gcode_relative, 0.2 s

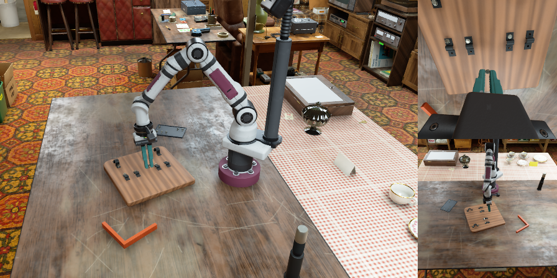R 237 -275 85, 2 10 -99, -80 60 4, 8. Camera 1142 506 932, -74 -42 -52, -51 86 3

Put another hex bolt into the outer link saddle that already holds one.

G91 G1 X26.3 Y-32.0 Z-3.0 A-10.6 B4.1 C4.6 S0.3
